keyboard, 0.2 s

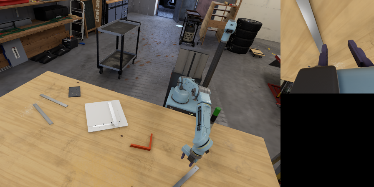R 403 878 561, -7 100 -6, -63 0 78, 49. Base. Camera 1691, 7 58 81, 99 -12 0

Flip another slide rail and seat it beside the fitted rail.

B 1 45 0.0
